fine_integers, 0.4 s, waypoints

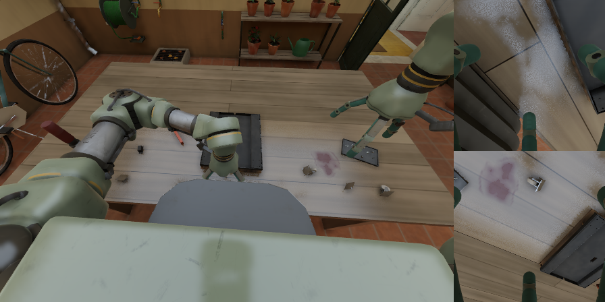R 389 -345 1021, 0 0 -100, 0 100 0, 142, tips 0 -82 147, 71 41 147, -71 41 147. L 312 27 843, 0 0 -100, 100 -1 0, 110, tips 0 63 147, 55 -32 147, -54 -31 147. Base. Camera 95 3 1354, 53 4 -85, 7 -100 0
38931,-34499,102149,14,-31386,-15,14210,0,-8182,14668,7074,4074,14674,-7074,4072,14674,31178,2737,84326,-22282,-22091,-39,11002,0,6303,14687,5467,-3151,14677,-5446,-3147,14678,0,0,0

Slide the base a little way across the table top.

38941,-34504,102159,12,-31390,1,14210,0,-8180,14669,7073,4070,14675,-7073,4070,14675,31799,2387,83851,-22285,-22092,-45,8496,0,4756,14585,3943,-2243,14675,-3933,-2240,14677,-2,0,-1
